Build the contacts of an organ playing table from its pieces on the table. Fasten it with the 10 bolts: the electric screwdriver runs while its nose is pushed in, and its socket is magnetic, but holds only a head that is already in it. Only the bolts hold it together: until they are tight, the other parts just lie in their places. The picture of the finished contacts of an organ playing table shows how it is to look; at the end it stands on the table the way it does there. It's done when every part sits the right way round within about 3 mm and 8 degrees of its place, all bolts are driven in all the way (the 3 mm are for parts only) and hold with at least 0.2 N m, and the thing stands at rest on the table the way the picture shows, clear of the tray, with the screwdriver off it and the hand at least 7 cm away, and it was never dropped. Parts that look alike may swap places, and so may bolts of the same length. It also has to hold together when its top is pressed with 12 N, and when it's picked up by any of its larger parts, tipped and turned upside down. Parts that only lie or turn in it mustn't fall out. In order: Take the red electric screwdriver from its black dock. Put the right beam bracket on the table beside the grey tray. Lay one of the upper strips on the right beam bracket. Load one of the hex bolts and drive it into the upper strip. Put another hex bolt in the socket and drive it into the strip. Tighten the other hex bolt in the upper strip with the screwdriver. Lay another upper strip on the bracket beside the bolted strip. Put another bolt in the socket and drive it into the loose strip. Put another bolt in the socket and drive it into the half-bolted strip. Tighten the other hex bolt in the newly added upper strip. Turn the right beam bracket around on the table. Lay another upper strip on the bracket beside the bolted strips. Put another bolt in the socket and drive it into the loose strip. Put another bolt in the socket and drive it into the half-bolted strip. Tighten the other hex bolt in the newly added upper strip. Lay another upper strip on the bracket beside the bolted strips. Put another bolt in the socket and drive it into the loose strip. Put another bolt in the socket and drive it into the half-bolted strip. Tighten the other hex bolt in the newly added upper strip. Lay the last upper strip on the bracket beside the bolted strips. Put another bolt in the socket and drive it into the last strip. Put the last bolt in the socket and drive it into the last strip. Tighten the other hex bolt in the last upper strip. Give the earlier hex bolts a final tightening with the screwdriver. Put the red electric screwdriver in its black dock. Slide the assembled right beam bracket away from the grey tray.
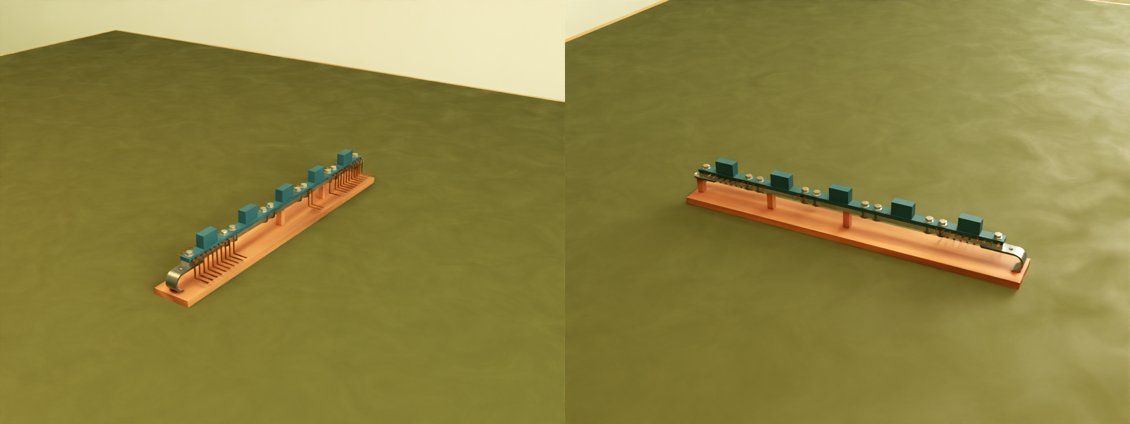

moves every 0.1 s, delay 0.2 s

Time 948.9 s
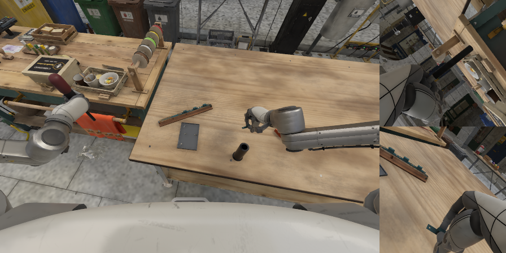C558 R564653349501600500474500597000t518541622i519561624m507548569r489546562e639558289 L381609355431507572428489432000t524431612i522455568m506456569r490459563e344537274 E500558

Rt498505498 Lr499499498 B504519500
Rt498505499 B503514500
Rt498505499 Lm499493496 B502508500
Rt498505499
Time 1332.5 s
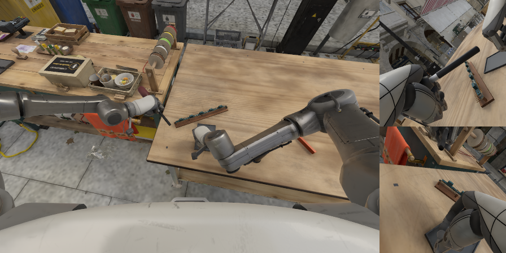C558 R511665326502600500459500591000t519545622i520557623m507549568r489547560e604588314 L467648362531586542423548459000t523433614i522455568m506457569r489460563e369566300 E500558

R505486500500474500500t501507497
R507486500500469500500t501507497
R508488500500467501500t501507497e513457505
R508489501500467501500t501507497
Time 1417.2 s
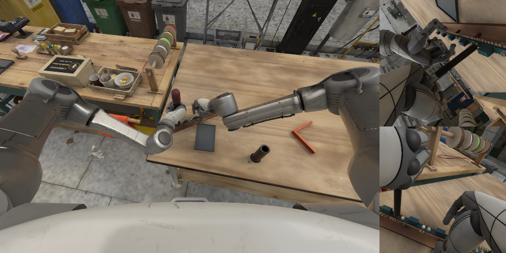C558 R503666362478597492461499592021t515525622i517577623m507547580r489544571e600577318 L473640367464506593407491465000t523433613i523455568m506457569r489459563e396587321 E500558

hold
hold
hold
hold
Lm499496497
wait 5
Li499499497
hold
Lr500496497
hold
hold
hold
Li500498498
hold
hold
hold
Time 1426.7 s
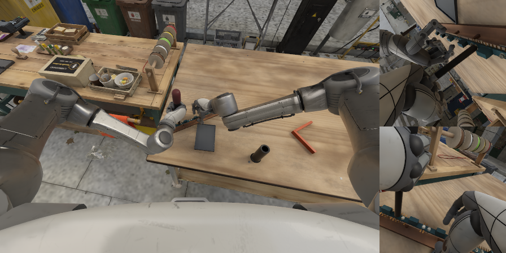C559 R504665364478597491460499592021t515525622i517577623m507547580r489544571e602577321 L475641369463507593407491464000t523433613i522455568m506457569r490459563e398587322 E500558

L500501499i500498497
hold
L501502499r499496497
Le504500501
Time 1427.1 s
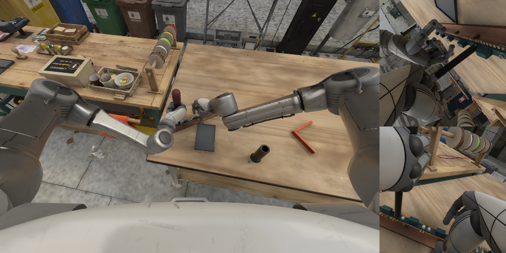C559 R504665364478597491460499592021t515525622i517577623m507547580r489544571e602577321 L475641369463507593407491464000t523433613i522455568m506457569r490459563e397587322 E500558

hold
hold
L500501498m500496498
hold
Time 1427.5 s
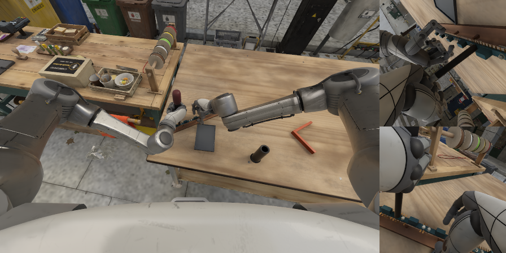C559 R504666364478597491460499592021t515525622i517577623m507547580r489544571e602577321 L475642369463507593407491464000t523433613i522455568m506457569r489459563e398587322 E500558

hold
hold
hold
hold
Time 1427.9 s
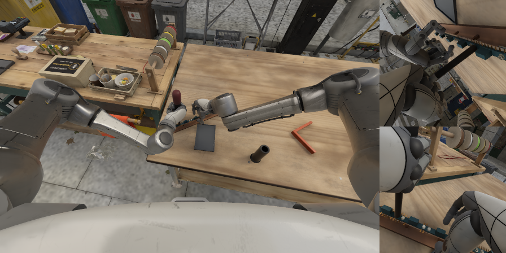C559 R504666364478597491460499592021t515525622i517577623m507547580r489544571e602577321 L475642369463507593407491464000t523433613i522455568m506457569r489459563e398587322 E500558

hold
hold
hold
hold
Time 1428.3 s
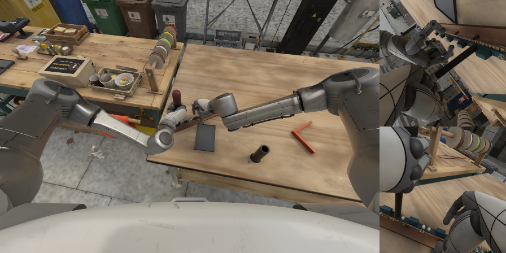C559 R504666364478597491460499592021t515525622i517577623m507547580r489544571e602577321 L475642369463507593407491464000t523433613i522455568m506457569r489459563e398587322 E500558

hold
hold
hold
Li500497498r500496497
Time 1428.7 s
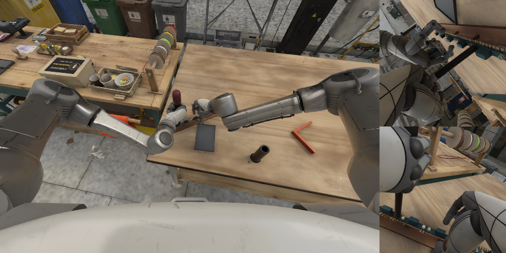C559 R504666364478597491460499592021t515525622i517577623m507547580r489544571e602577321 L475642369463507593407491464000t523433613i522455568m506457569r489459563e398587322 E500558

hold
Lm500496497
hold
hold
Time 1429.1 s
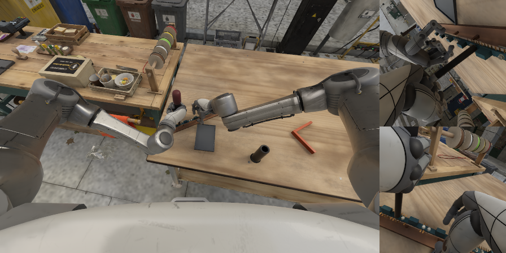C559 R504666364478597491460499592021t515525622i517577623m507547580r489544571e602577321 L475642369463507593407491464000t523433613i522455568m506457569r489459563e398587322 E500558

hold
hold
hold
Li501497497
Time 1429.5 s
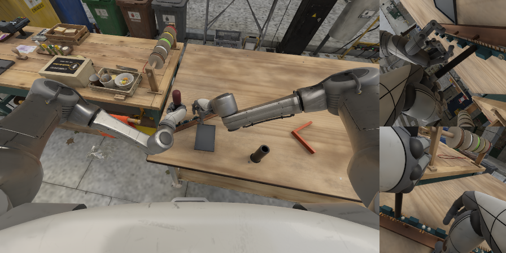C559 R504666364478597491460499592021t515525622i517577623m507547580r489544571e602577321 L475642369463507593407491464000t523433613i522455568m506457569r489459563e398587322 E500558

hold
hold
hold
hold
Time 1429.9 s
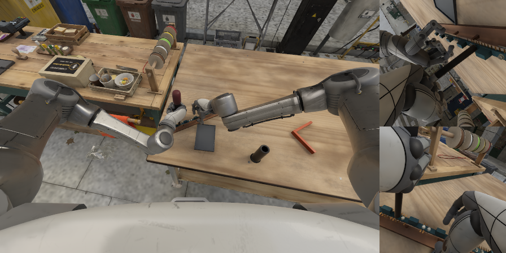C559 R504666364478597491460499592021t515525622i517577623m507547580r489544571e602577321 L475642369463507593407491464000t523433613i523455568m506457569r489459563e398587322 E500558

hold
hold
Li500497497
hold
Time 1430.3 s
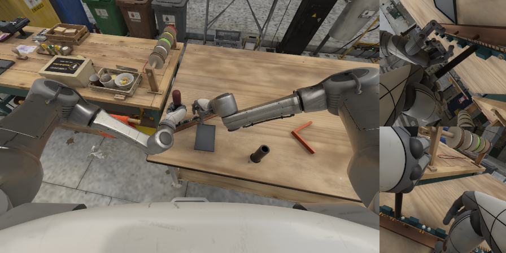C559 R504666364478597491460499592021t515525622i517577623m507547580r489544571e602577321 L475642369463507593407491464000t523433613i523455568m506457569r489459563e398587322 E500558

hold
hold
hold
hold
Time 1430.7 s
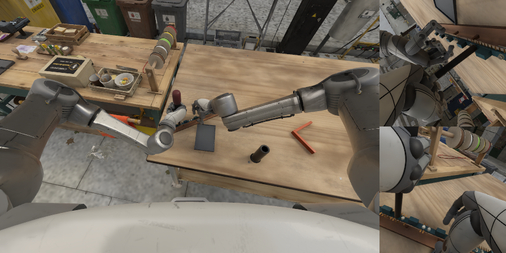C559 R504666364478597491460499592021t515525622i517577623m507547580r489544571e602577321 L475642369463507593407491464000t523433613i522455568m506457569r489459563e398587322 E500558

hold
hold
hold
hold
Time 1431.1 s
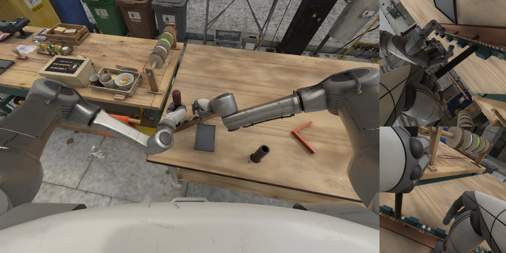C559 R504666364478597491460499592021t515525622i517577623m507547580r489544571e602577321 L475642369463507593407491464000t523433613i522455568m506457569r489459563e398587322 E500558

hold
hold
hold
hold
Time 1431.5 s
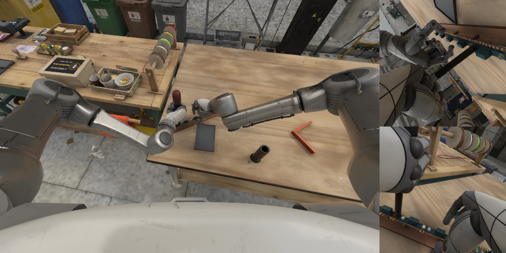C559 R504666364478597491460499592021t515525622i517577623m507547580r489544571e602577321 L475642369463507593407491464000t523433613i522455568m506457569r489459563e398587322 E500558

hold
hold
hold
hold
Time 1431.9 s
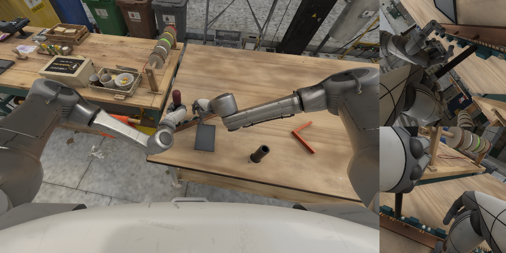C559 R504666364478597491460499592021t515525622i517577623m507547580r489544571e602577321 L475642369463507593407491464000t523433613i522455568m506457569r489459563e398587322 E500558

L500502499
hold
L500502498
L500502498
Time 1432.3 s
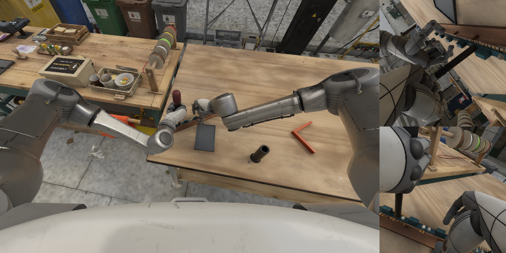C559 R504666364478597491460499592021t515525622i517577623m507547580r489544571e602577321 L475642369463507593407491464000t523433613i522455568m506457569r489459563e398587322 E500558

L500503499
hold
hold
L500503498
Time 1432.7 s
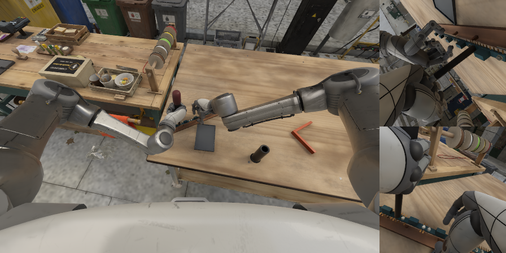C559 R504666364478597491460499592021t515525622i517577623m507547580r489544571e602577321 L475643369463507593407491464000t523433613i522455568m506457569r489459563e398587322 E500558

hold
Lm501496498
hold
hold
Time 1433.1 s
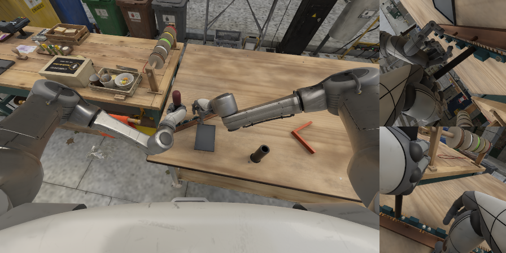C559 R504666364478597491460499592021t515525622i517577623m507547580r489544571e602577321 L475643369463507593407491464000t523433613i522455568m506457568r489460563e398588322 E500558

hold
Lm500496498
hold
hold
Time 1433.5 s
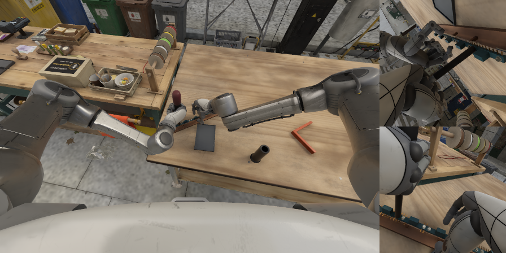C559 R504666364478597491460499592021t515525622i517577623m507547580r489544571e602577321 L475643369463507593407491464000t523433613i522455568m506457569r489460563e398588322 E500558

Li500497497r499495497
L500501499
L500500499m499496498
L500500498
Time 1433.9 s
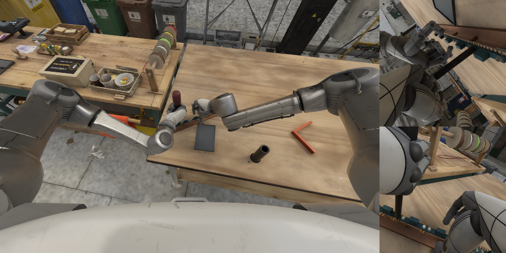C559 R504666364478597491460499592021t515525622i517577623m507547580r489544571e602577321 L475643369463507593407491464000t523433613i522455568m506457569r489460563e398588322 E500558

L500499498
L500499498
L500499499
L500499499r500495497
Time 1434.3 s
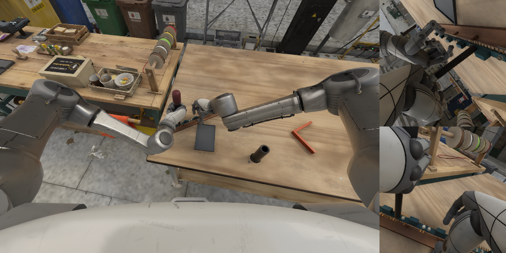C559 R504666364478597491460499592021t515525622i517577623m507547580r489544571e602577321 L475642369463507593407491464000t523433613i522455568m505457569r489460563e398587322 E500558

L500499498
hold
Lm501496497
hold
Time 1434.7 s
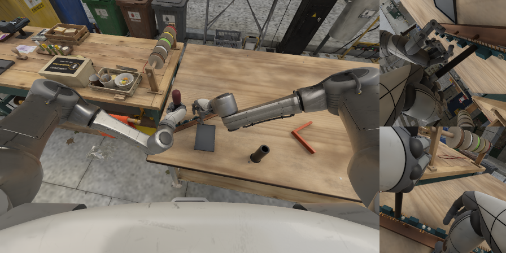C558 R503666362478597492461499592021t515525622i517577623m507547580r489544571e600578318 L474642367464507593407491464000t523433613i522455568m505457569r489459563e396588321 E500558

hold
hold
hold
Lr500495496
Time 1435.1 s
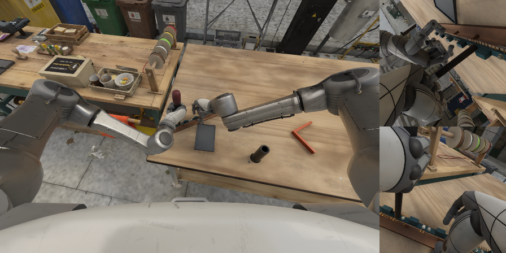C559 R504666364478597491460499592021t515525622i517577623m507547580r489544571e602577321 L475642369463507593407491464000t523433613i522455568m506457569r489459563e398587321 E500558

hold
hold
Lr499495496
Lm499496497
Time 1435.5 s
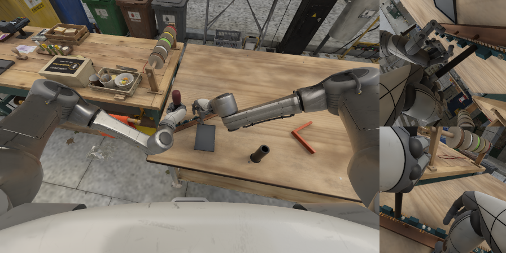C559 R504666364478597491460499592021t515525622i517577623m507547580r489544571e602577321 L475642369463507593407491464000t523433613i522455568m506457569r490460563e398587321 E500558

hold
Li501497496
hold
hold
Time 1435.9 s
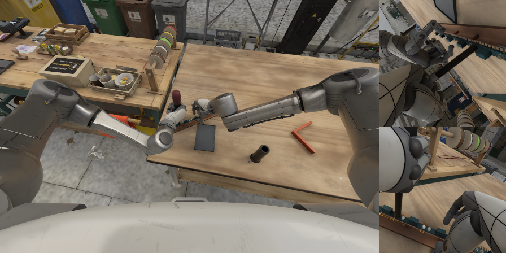C559 R504666364478597491460499592021t515525622i517577623m507547580r489544571e602577321 L475642369463507593407491464000t523433613i522455568m506457569r489460563e398587321 E500558

hold
hold
Lr499495497
hold
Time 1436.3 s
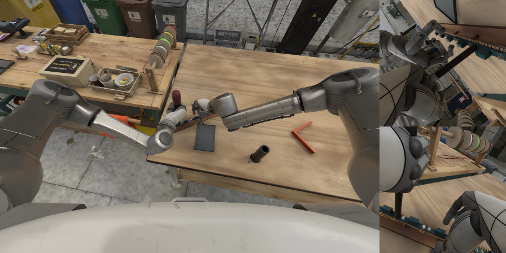C559 R504666364478597491460499592021t515525622i517577623m507547580r489544571e602577321 L475642369463507593407491464000t523433613i523455568m505457569r489460563e398587321 E500558

Lm501495498
hold
Li500497497
hold
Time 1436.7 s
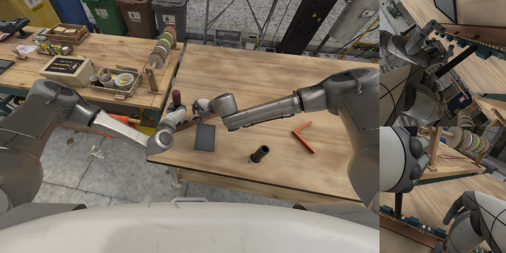C558 R503666362478597492461499592021t515525622i517577623m507547580r489544571e600578318 L474642367464507593407491464000t523433613i523455568m506457569r489460563e396588320 E500558

Lm500495497
hold
hold
hold
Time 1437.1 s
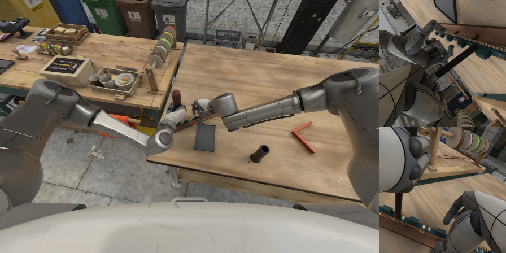C559 R504666364478597491460499592021t515525622i517577623m507547580r489544571e602577321 L475642369463507593407491464000t523433613i522455568m506457569r489460563e398587321 E500558

Lr500495496
Lm499495497
hold
hold
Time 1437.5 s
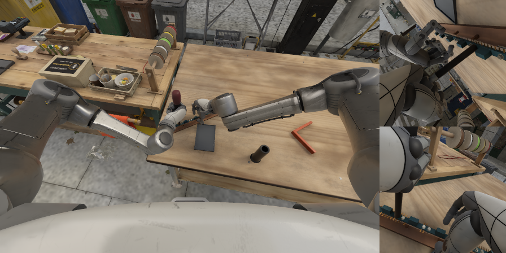C559 R504666364478597491460499592021t515525622i517577623m507547580r489544571e602577321 L475642369463507593407491464000t523433613i522455568m506457569r489460563e398587321 E500558

hold
hold
hold
hold
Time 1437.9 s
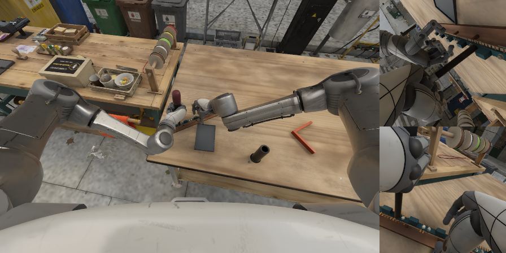C559 R504666364478597491460499592021t515525622i517577623m507547580r489544571e602577321 L475642369463507593407491464000t523433613i522455568m505457569r489460563e398587321 E500558

Li500496496m500495497
hold
hold
Lr499494497
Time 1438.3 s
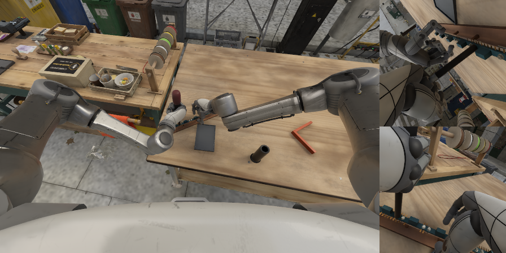C559 R504666364478597491460499592021t515525622i517577623m507547580r489544571e602577321 L475642369463507593407491464000t523433613i522455568m506457569r489460563e398587321 E500558

hold
Lm501495497
hold
hold
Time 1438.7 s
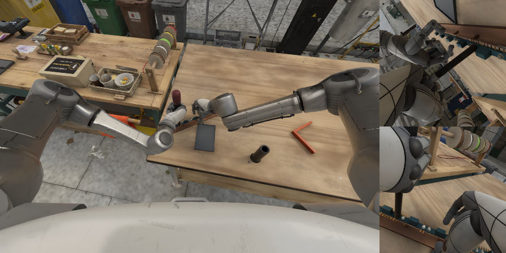C559 R504666364478597491460499592021t515525622i517577623m507547580r489544571e602577321 L475642369463507593407491464000t523433613i522455568m506457569r489459563e398587321 E500558

Li500497496
L499500499501500498500
L497500498502500495500
L494500496504500493500r500495496
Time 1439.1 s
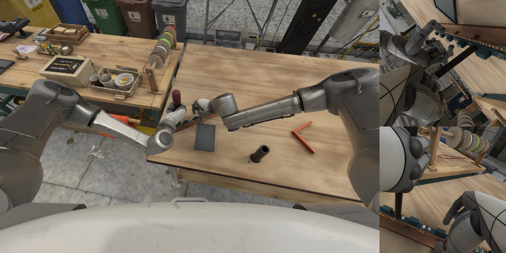C559 R504666364478597491460499592021t515525622i517577623m507547580r489544571e602577321 L475642369463507593407491464000t523433613i522455568m506456569r489459563e398587321 E500558

L491501494505500490500m500496496
L490501493506500488500e493508492
L489502494506500488500
L489502494507500488500m499495497
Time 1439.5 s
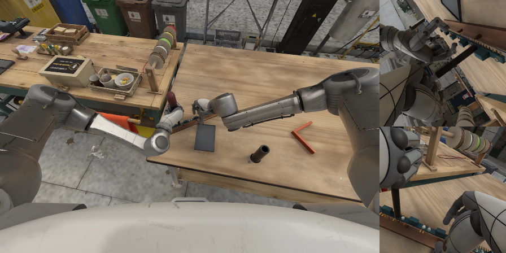C558 R503666362478597492461499592021t515525622i517577623m507547580r489544571e600578318 L471643366465507593407504464000t523433613i522455568m506457569r490460563e393590318 E500558

L489503493507499487500
L490504493506499488500
L491503494506500489500
L493503495505500491500e500508495
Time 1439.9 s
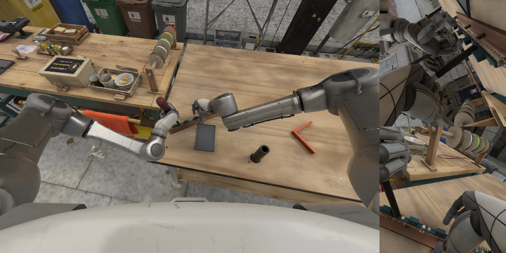C558 R503666362478597492461499592021t515525622i517577623m507547580r489544571e600578318 L466644364465505594410525465000t523433613i522455568m506457569r490460563e390594314 E500558

L495501497503500494500
L498499498502500497500i501497496
L499497498
L499495498m500495497
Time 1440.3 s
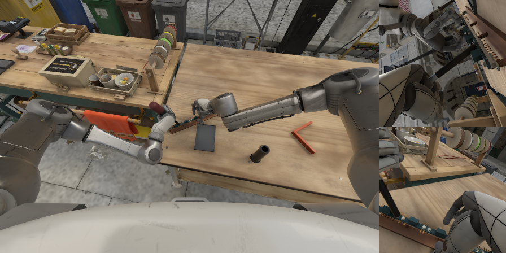C558 R503666362478597492461499592021t515525622i517577623m507547580r489544571e600578318 L464645363466503594413537467000t523433613i522455568m506457569r490460563e389597311 E500558

L499493499
L499493499
L499495499r499494497
L500496499
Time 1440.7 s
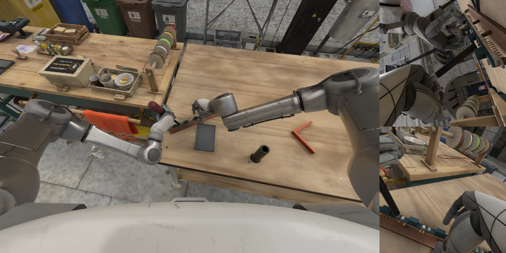C558 R503666362478597492461499592021t515525622i517577623m507547580r489544571e600578318 L463643362466502594413537467000t523433613i523455568m506457569r490460563e388597311 E500558

hold
hold
hold
Li500497497
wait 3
Lr499494496
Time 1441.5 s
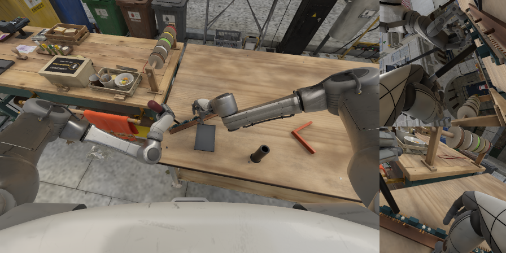C558 R503666362478597492461499592021t515525622i517577623m507547580r489544571e600578318 L463642362466502594413537467000t523433613i522455568m506457569r489459563e388596311 E500558

hold
Lm501495497
hold
hold
Lm500495497
hold
hold
Li500497496m499495497
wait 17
Lm500495497
hold
hold
hold
hold
hold
hold
hold
hold
hold
hold
hold
hold
Lm501496496
hold
hold
hold
Lm500495497
hold
Lm499495497r500494496
hold
hold
hold
hold
hold
hold
Li500498497
Lr499494497
hold
hold
Lr499494496
hold
hold
Lm500495497
hold
hold
hold
hold
hold
hold
hold
hold
hold
hold
Li500497497
hold
hold
hold
hold
